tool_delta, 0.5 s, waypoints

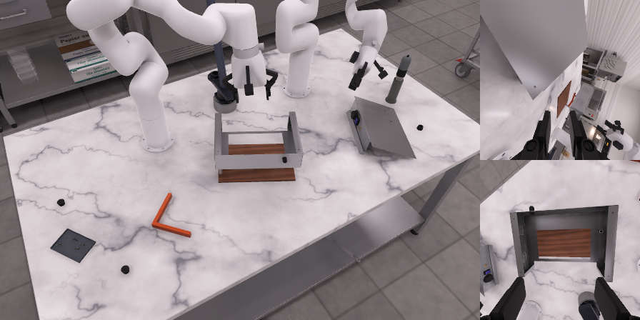R 40 750 933, 14 99 -10, -99 14 1, 89. L 467 919 1232, -42 44 -79, 6 -86 -51, 26. Camera 1049, 0 75 66, 100 0 0

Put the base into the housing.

R500500500 L507465502460546476500
